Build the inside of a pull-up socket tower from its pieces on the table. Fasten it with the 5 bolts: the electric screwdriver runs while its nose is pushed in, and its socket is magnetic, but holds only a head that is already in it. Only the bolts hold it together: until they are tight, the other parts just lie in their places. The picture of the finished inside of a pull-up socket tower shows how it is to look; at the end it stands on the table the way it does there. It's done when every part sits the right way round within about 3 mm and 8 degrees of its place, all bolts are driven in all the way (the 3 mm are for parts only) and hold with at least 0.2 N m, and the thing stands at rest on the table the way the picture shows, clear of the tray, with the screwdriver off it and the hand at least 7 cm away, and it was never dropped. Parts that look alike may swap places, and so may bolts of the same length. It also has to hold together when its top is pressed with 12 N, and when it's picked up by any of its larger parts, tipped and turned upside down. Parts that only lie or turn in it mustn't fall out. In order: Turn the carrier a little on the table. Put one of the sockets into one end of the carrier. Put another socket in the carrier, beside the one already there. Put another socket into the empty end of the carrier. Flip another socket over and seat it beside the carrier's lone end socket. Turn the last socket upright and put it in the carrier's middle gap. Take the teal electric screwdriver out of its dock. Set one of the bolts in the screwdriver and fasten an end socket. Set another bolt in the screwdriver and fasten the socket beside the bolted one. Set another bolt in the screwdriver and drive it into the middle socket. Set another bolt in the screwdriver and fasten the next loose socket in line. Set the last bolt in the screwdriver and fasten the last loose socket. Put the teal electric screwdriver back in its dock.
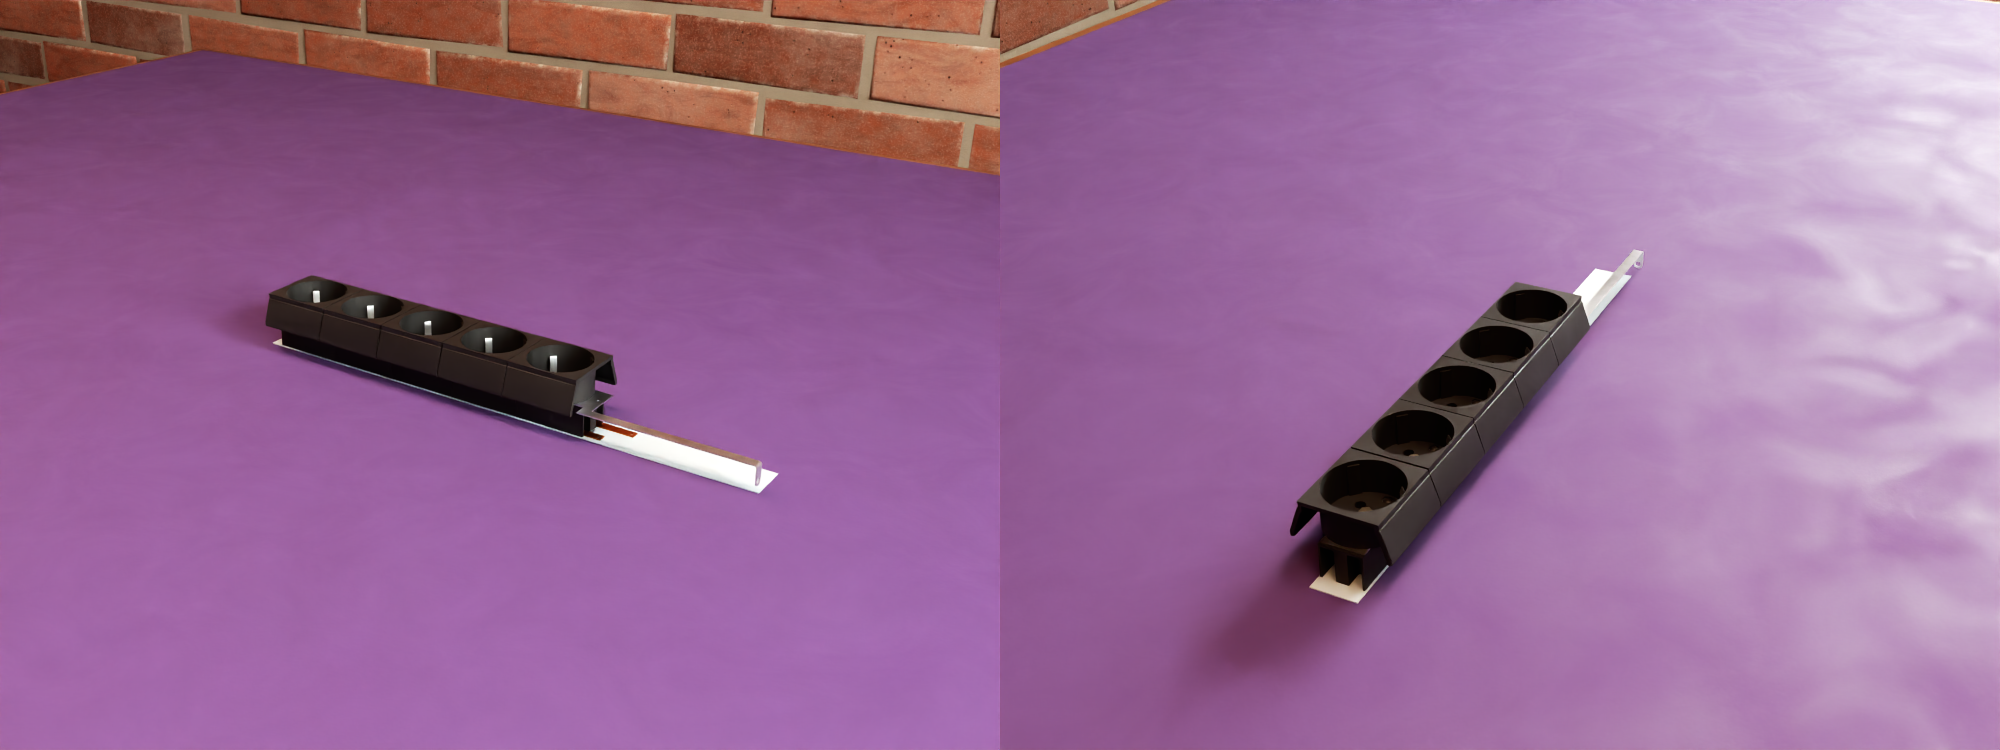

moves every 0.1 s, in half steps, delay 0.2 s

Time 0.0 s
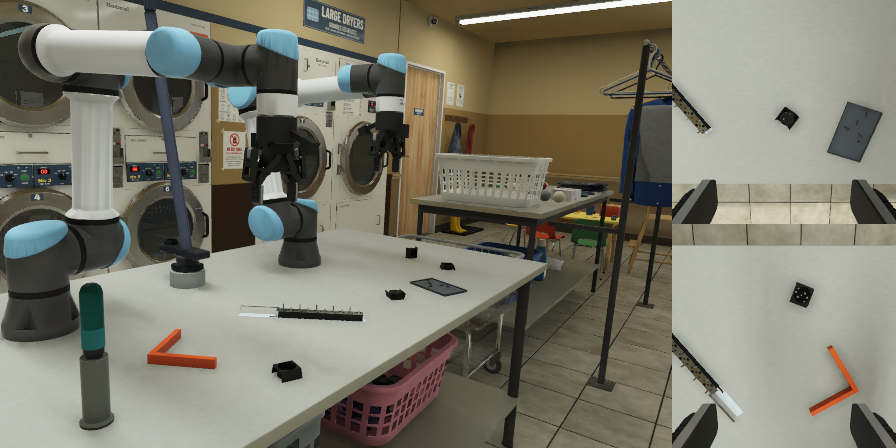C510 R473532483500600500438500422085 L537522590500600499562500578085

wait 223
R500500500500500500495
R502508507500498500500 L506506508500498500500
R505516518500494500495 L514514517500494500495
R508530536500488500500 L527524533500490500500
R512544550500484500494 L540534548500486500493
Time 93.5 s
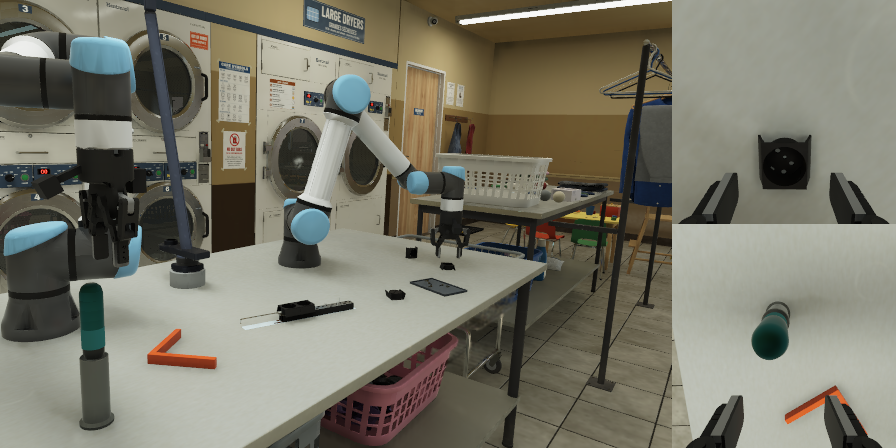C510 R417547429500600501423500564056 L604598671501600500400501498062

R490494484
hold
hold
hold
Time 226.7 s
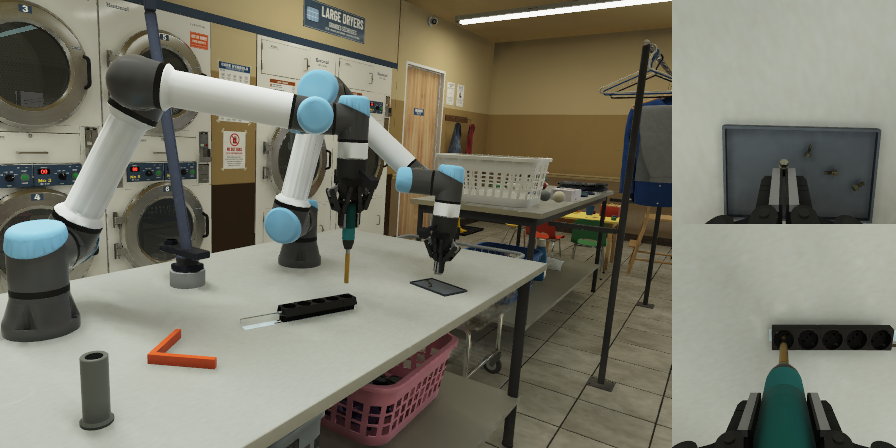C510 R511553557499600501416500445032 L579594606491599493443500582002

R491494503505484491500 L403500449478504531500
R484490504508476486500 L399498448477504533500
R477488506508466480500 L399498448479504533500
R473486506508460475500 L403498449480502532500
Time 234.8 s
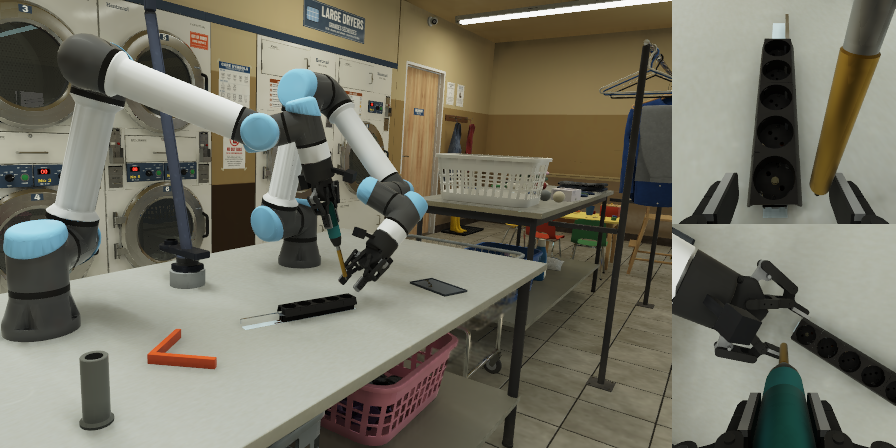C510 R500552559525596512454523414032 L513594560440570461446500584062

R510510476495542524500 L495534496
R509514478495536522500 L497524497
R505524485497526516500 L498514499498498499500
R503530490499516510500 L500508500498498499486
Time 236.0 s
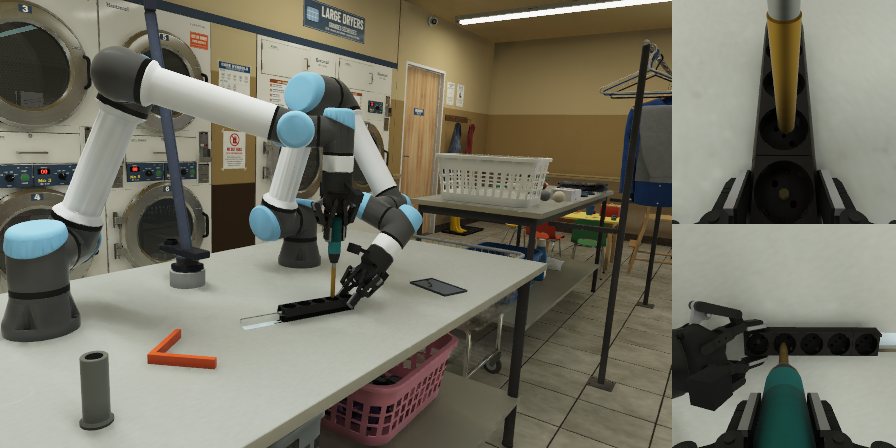C510 R503560552500600501416500445032 L511603557441571461445501584045

hold
hold
hold
hold
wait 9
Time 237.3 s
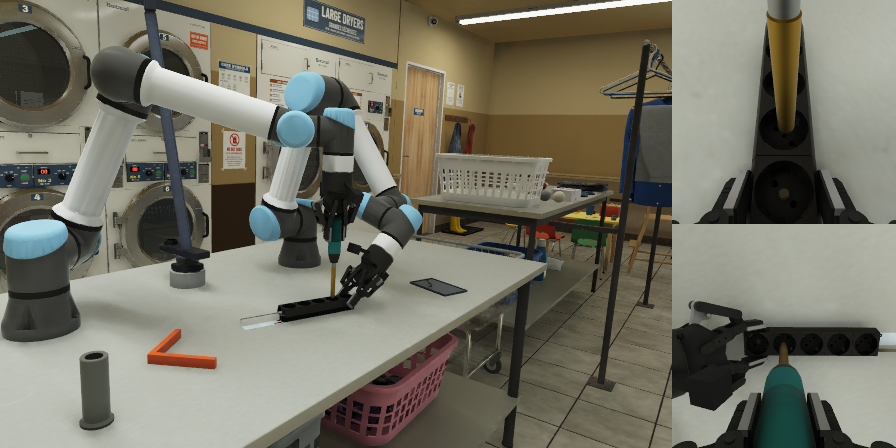C510 R503560552500600501416500445032 L511603557441571461445501584045

R501502498
R501506498
R501510498
R501510498
R501508498
R500508500
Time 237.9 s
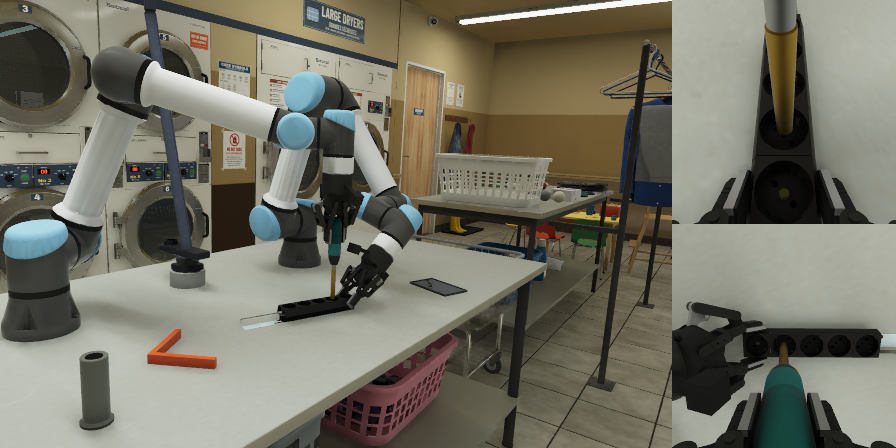C510 R503562551500600501416500445032 L511603557441571461445501584045

R500510500
R500498500 L500500500
hold
hold
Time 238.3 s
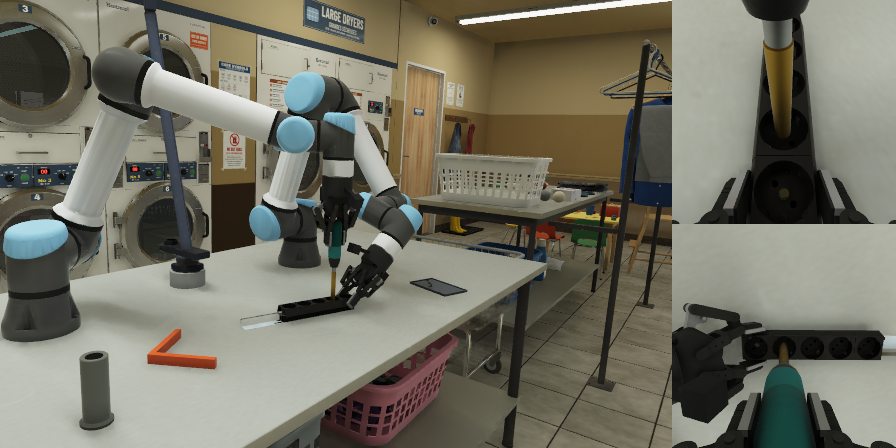C510 R503563551500600501416500445032 L511603557441571461445501584045

hold
hold
hold
hold
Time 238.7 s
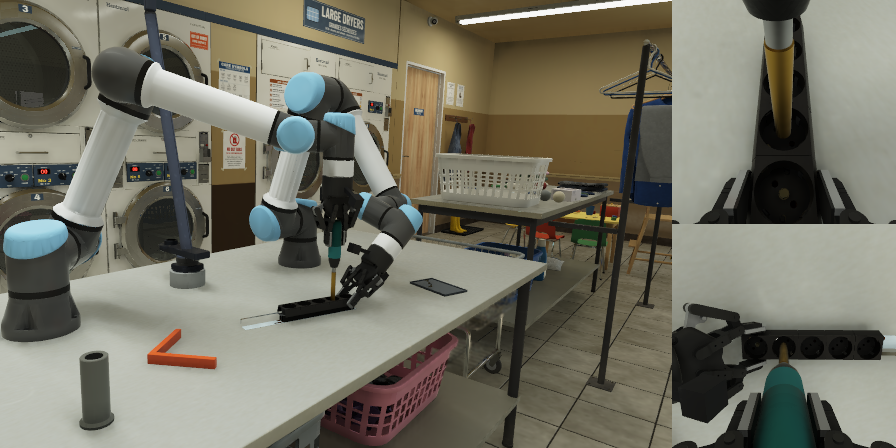C510 R503563551500600501416500445032 L511603557441571461445501584045

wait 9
R500500500
R498502499
hold
R498500499
R500500500
R502502501
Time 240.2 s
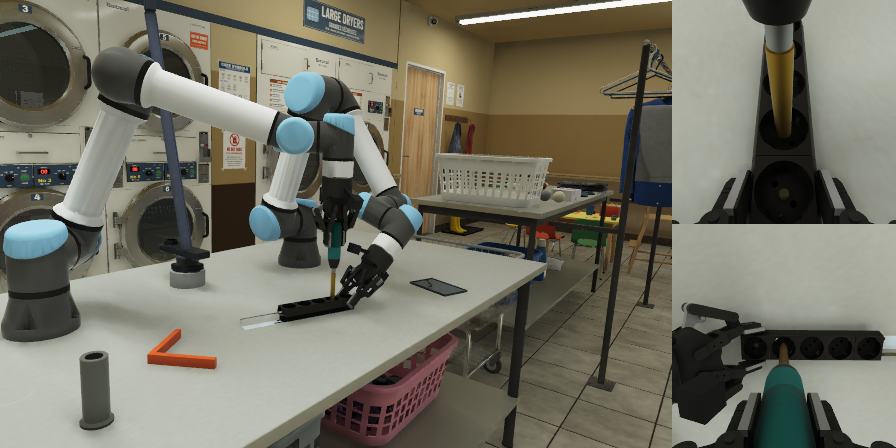C510 R503564551500600501416500445032 L511603557441571461445501584045

R502502501
R499502502
R498502499
R499502498
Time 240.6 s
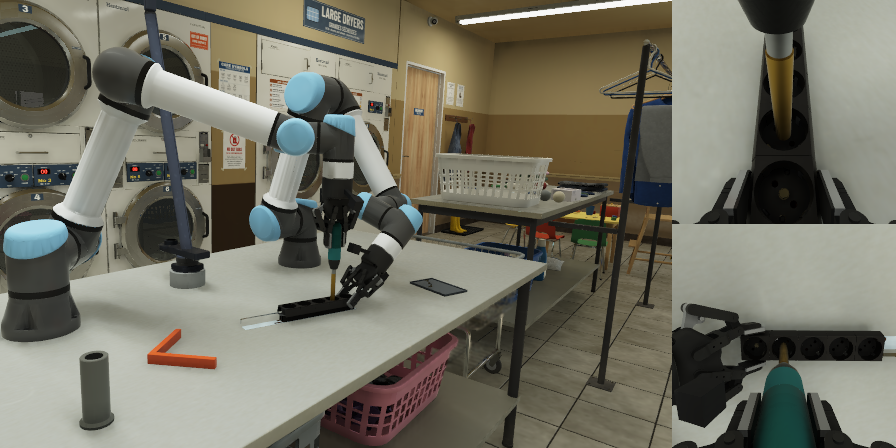C510 R503564551499600501416500445032 L511603557441571461445501584045

R501502498
hold
hold
hold
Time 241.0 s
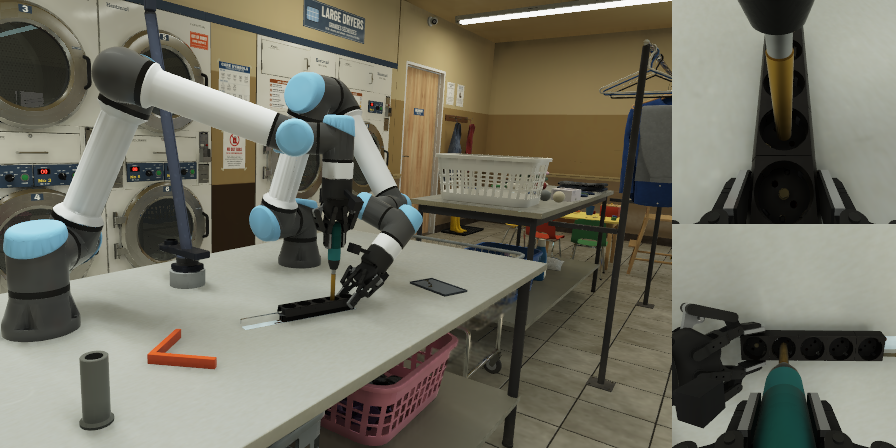C510 R503564551499600501416500445032 L511603557441571461445501584045

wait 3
R500504500
R500506500
R500508500
R500508500
R500508500
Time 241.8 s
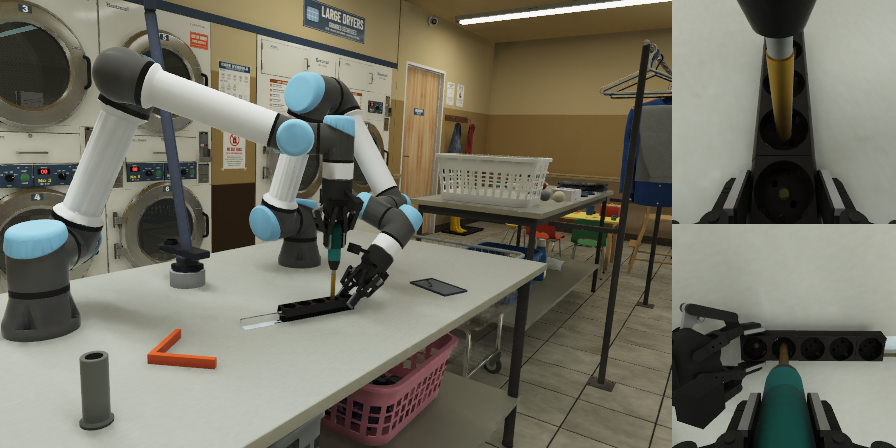C510 R503565551500600501416500445032 L511603557441571461445501584045

R500508500
R500508500
R500510500
hold
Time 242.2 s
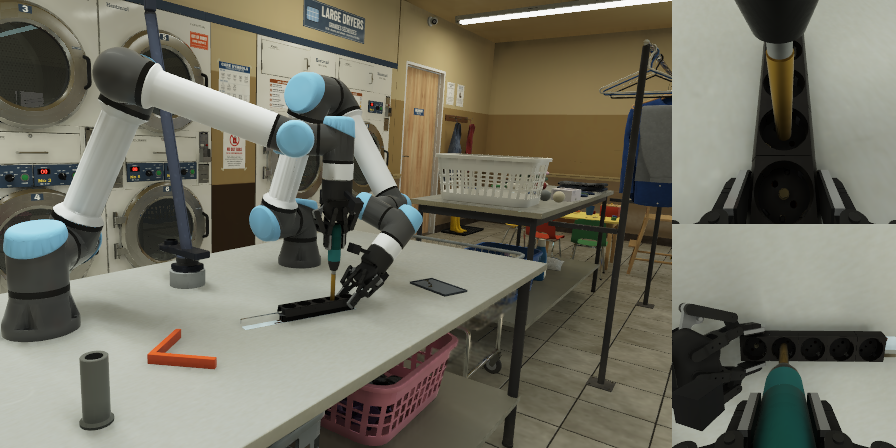C510 R503565551499600501416500445032 L511603557441571461445501584045

hold
R500508500
hold
R500510500
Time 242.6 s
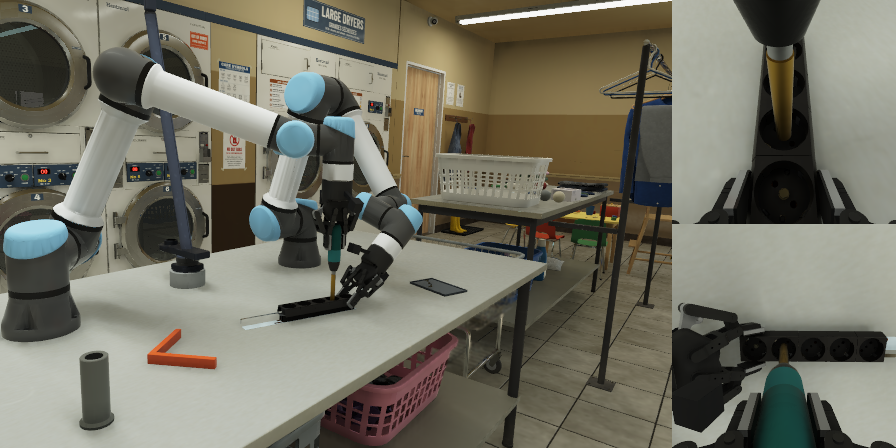C510 R503565551499600501416500445032 L511603557441571461445501584045

hold
hold
hold
R500510500
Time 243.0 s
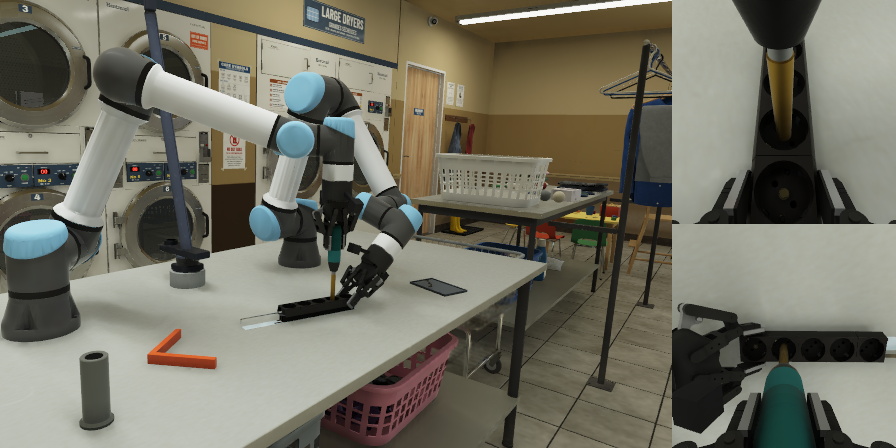C510 R503566551499600501417500445032 L511603557441571461445501584045

hold
hold
hold
hold
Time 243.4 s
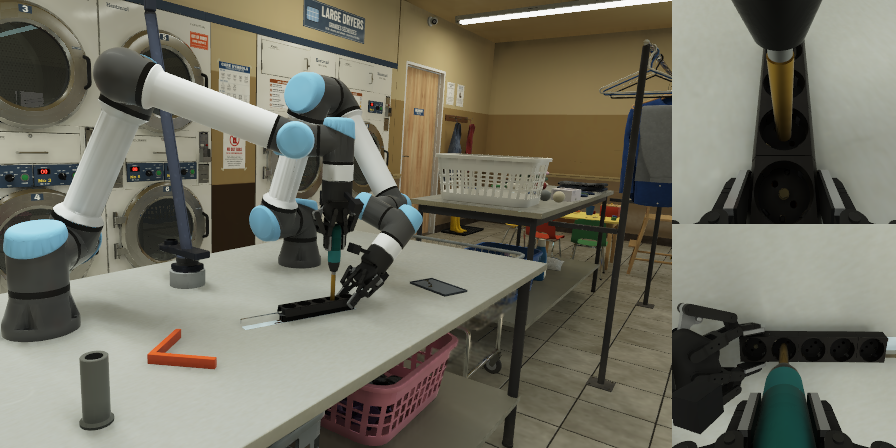C510 R503566551499600501417500445032 L511603557441571461445501584045

hold
R500510500
hold
hold
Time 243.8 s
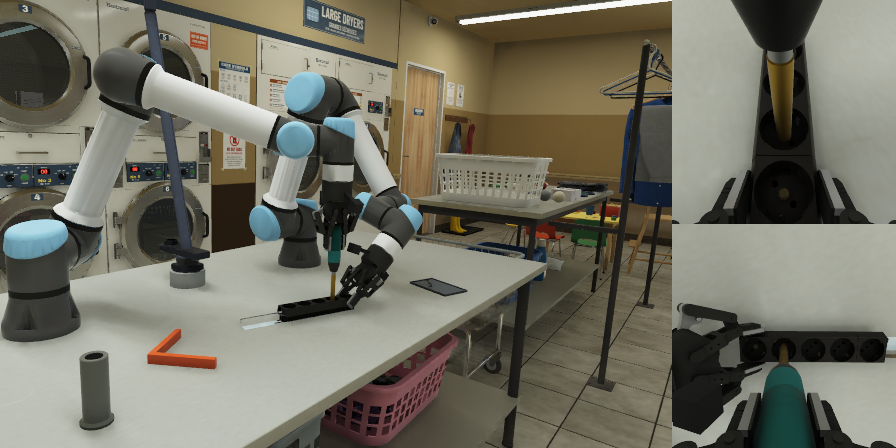C510 R503566551499600501417500445032 L511603557441571461445501584045

hold
R500510500
hold
hold
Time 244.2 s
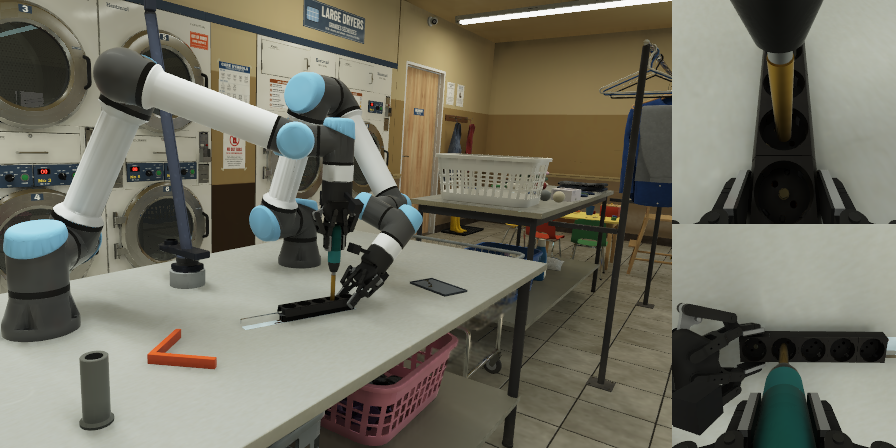C510 R503566551499600501417500445032 L511603557441571461445501584045

hold
R500510500
hold
hold
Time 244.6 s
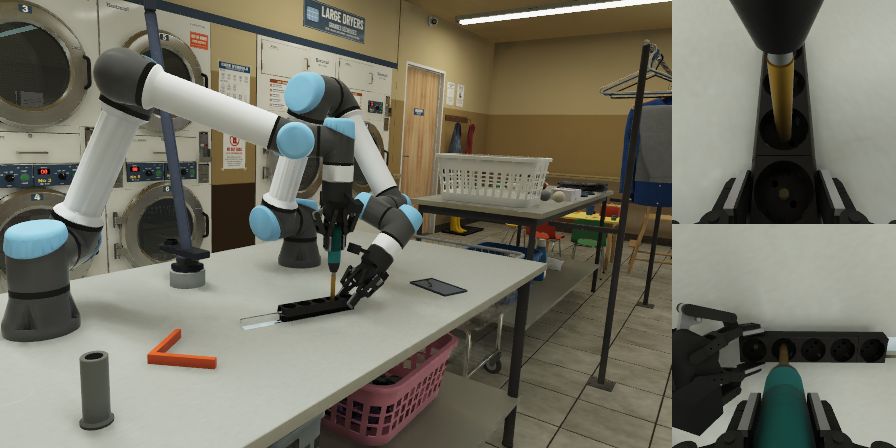C510 R503566551499600501417500445032 L511603557441571461445501584045

hold
R500510500
hold
hold
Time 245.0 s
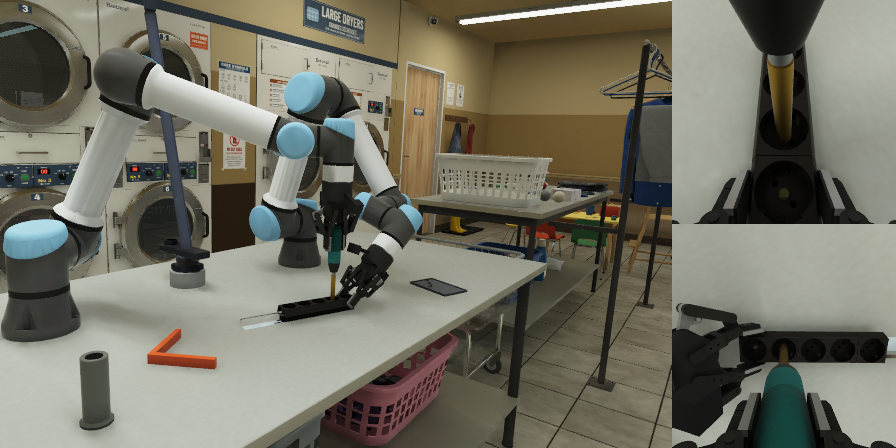C510 R503566551499600501417500445032 L511603557441571461445501584045

hold
hold
hold
hold
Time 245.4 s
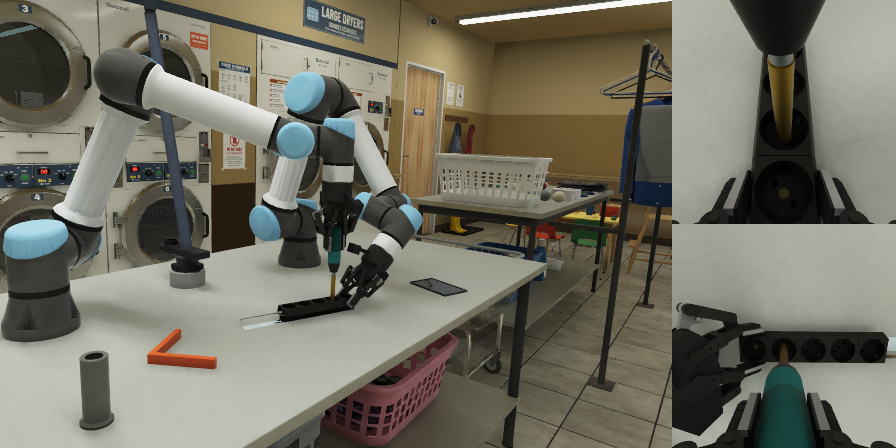C510 R503566551499600501417500445032 L511603557441571461445501584045

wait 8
R500506500
R500498500
R500486500
R500474500
R500450500
R500436500
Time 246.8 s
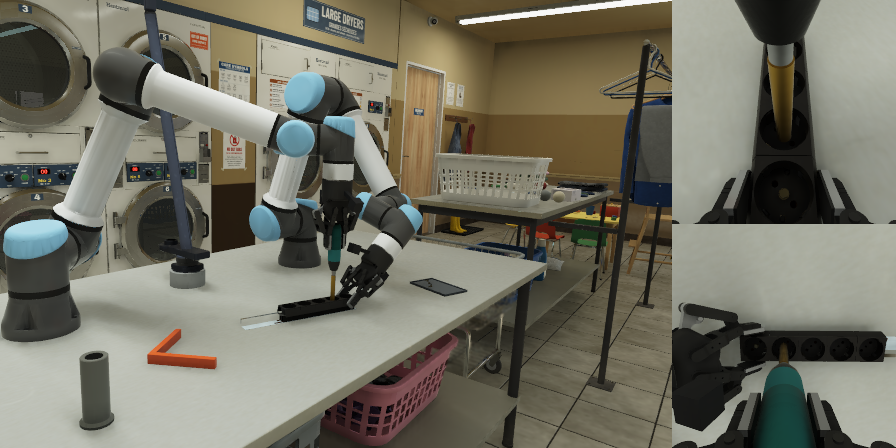C510 R503565551499600501417500445032 L511603557441571461445501584045

R500446500
R500466500
R500484500
R500494500
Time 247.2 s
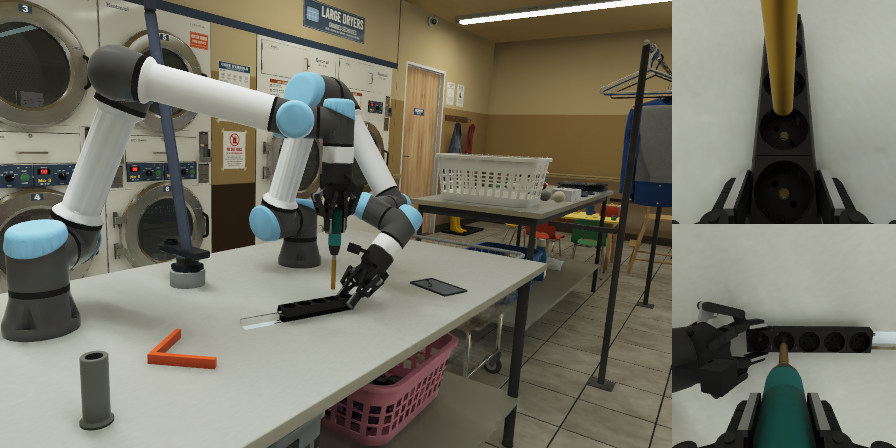C510 R503554551500600501416500445032 L511603557441571461445501584045

hold
hold
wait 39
L500500500500500500515
L500500500500500500513
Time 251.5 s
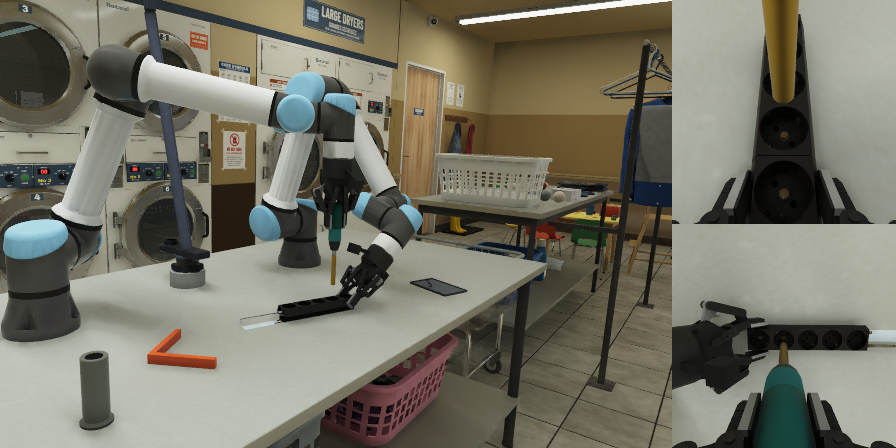C510 R503552551500600501416500445032 L511603557441571461445501584045

hold
hold
L500498500500500500504
L502494501
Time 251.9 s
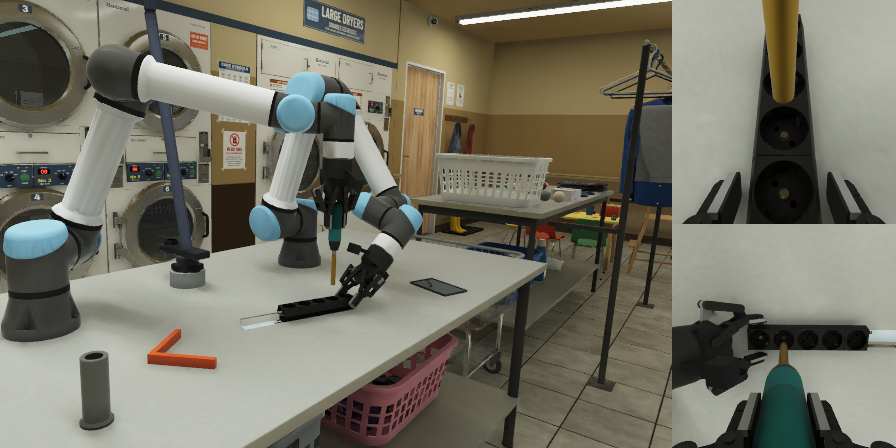C510 R503552551500600501416500445032 L511603557441571461445501584058

L507486504500500500496
L515472511
L526462518499502496493
L543462530497506489500
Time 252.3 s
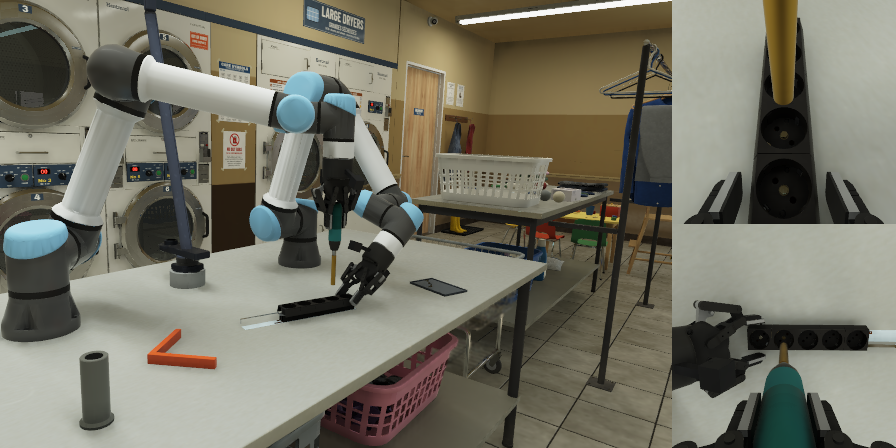C510 R503552551500600501416500445032 L512601558441571461445501584059

L558468543497510482491
L570480557499516477500
L578490566499520470492
L581498569500522466500
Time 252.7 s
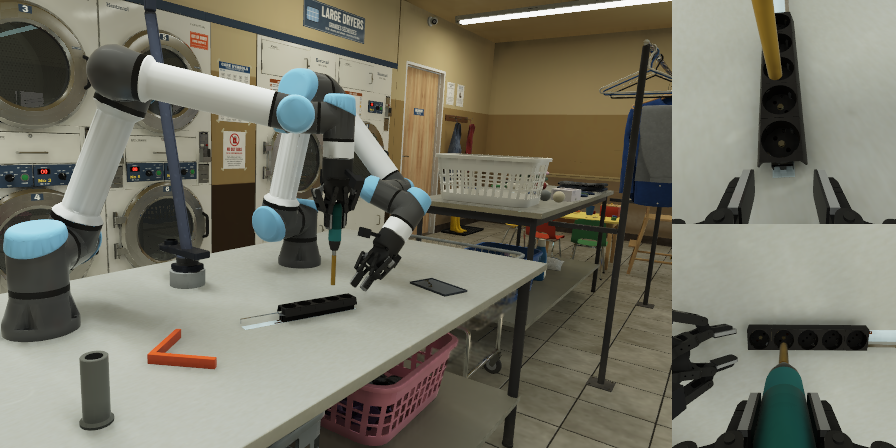C510 R503552551500600501416500445032 L522594566446575462450508586041

L581498571500524465491
L581498571504524466500
L581500571506524466492
L583500571508524467500
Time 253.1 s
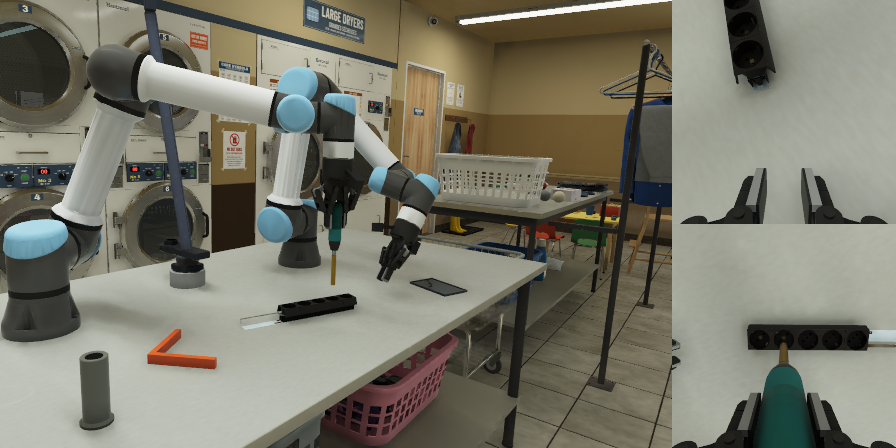C510 R503552551500600501416500445032 L540593581461587469468519593024

L582498573509522469492
L583496571511522470500
L581498571515524471493
L581498571517524472500
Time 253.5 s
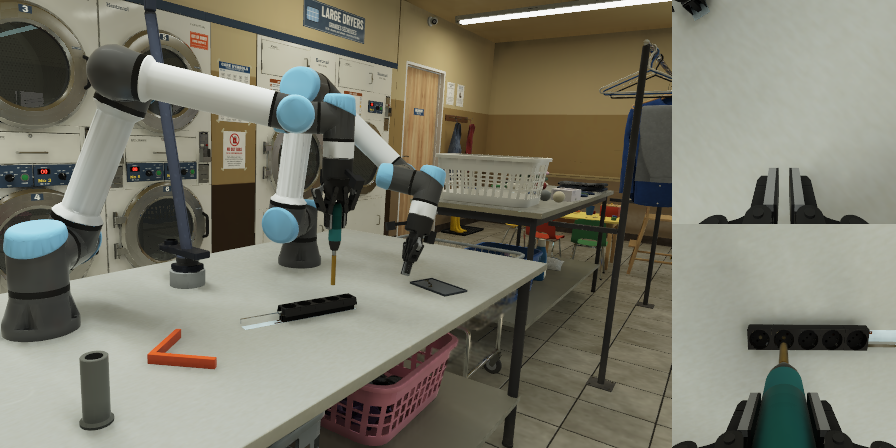C510 R503552551500600501416500445032 L557592597477595479489519598007

L581500571518522474500
L571510561517518478500
L560520550513516483500
L538532533510510488500
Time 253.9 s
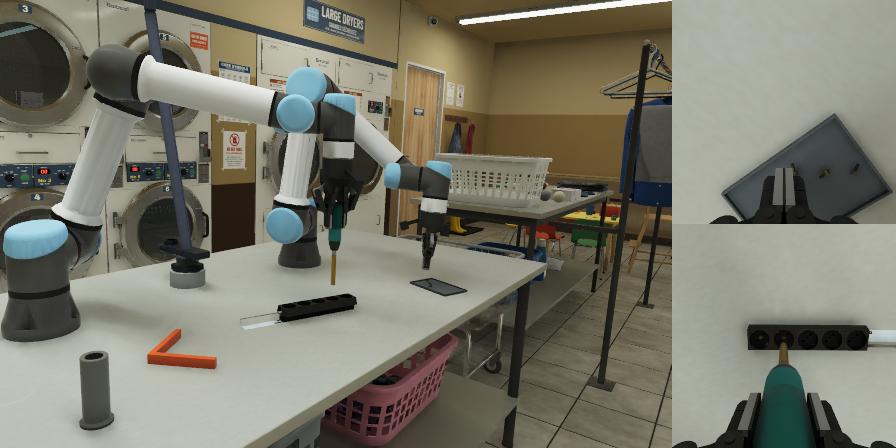C510 R503552551500600501416500445032 L575592612493599493508508599000

L520538517507504492500
L508536507
L504524501
L500512500
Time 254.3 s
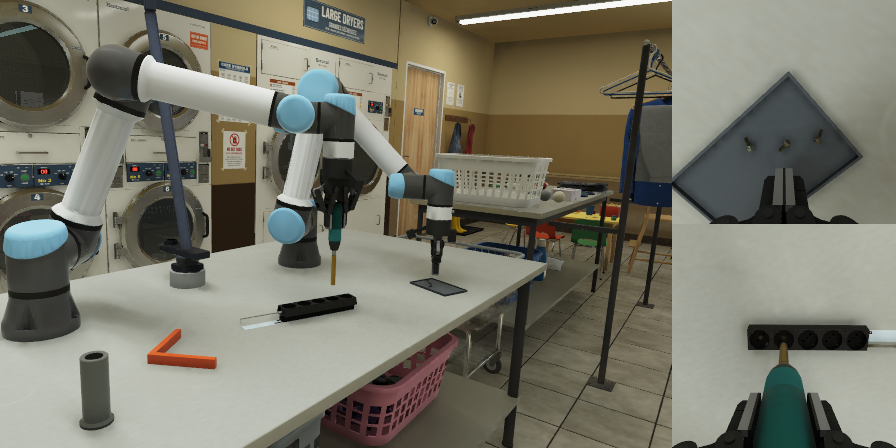C510 R503552551500600501416500445032 L582599618500600499514501599000

hold
hold
hold
hold
hold
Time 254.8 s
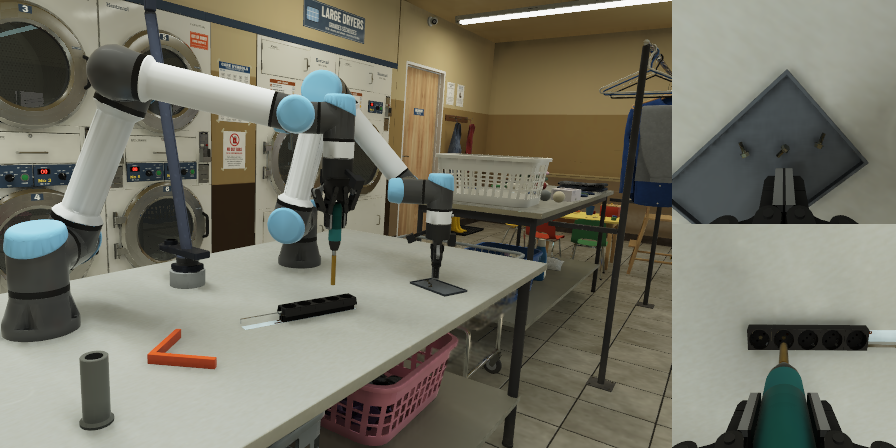C510 R503552551500600501416500445032 L582601618500600499514501599000

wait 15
L501506498
L501512496
L501514498
L498512499
L494508500
L487506500
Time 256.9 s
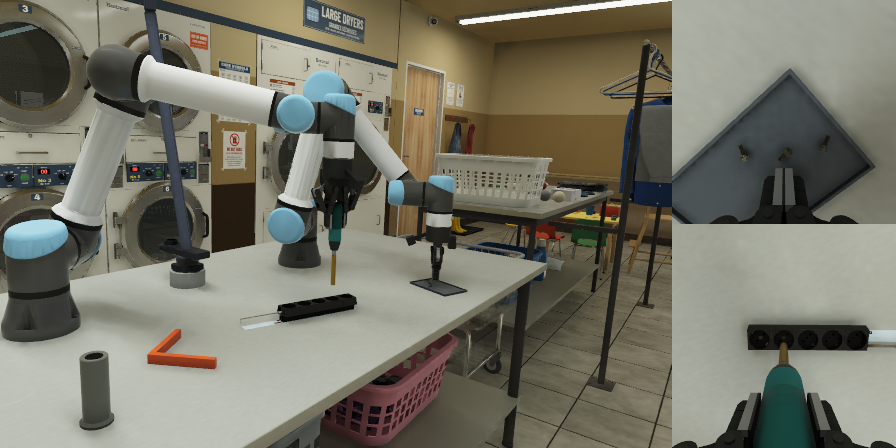C510 R503552551500600501416500445032 L582603618500600499514501599000

L485502502
L484500504
L484500504
L487500502502500501505
